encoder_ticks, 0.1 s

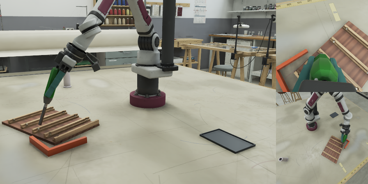R joints -34 32 103 -63 42 85, 462 178 152, 53 -20 -83, -36 -93 0, 29. Camera 574 1058 379, -43 -87 -26, -90 44 0
1660,2410,3220,1333,2521,3019,29

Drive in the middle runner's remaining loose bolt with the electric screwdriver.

1661,2427,3217,1312,2515,3047,0
